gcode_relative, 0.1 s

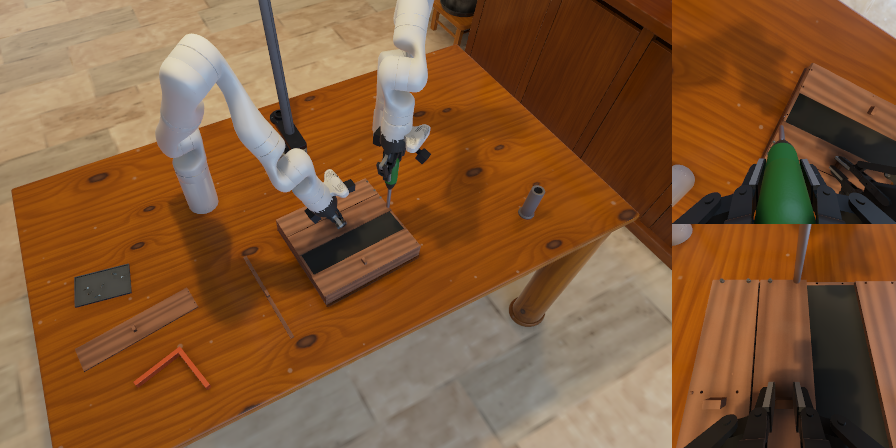R 361 -11 847, -3 42 -91, 100 7 0, 19. L 368 142 984, 1 1 -100, 50 -86 0, 38. Camera 1078 -391 1966, -51 27 -82, 45 89 1

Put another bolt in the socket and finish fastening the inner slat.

T1 G91 G1 X0.0 Y0.0 Z0.0 A0.0 B0.0 C0.0 S19.5
T2 G91 G1 X-0.7 Y0.1 Z3.7 A0.0 B0.0 C0.0 S0.0
